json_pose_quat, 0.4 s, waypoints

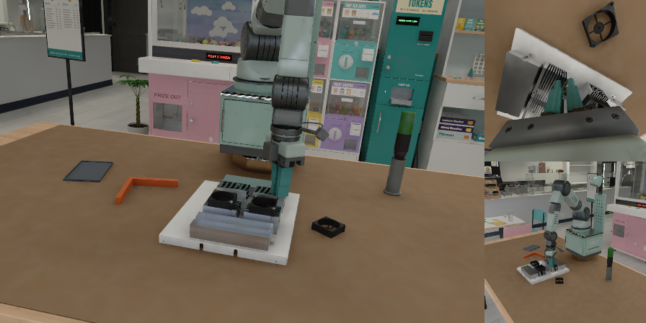R 376 95 76, 0 0 -100, 79 62 0, 12. Camera 1210 152 428, -93 -17 -33, -20 98 7
{"arm": {"position": [0.376, 0.095, 0.076], "rotation": [0.000, 0.437, 0.899, 0.001], "gripper": 0.012}}

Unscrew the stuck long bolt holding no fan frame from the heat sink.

{"arm": {"gripper": 0.000}}
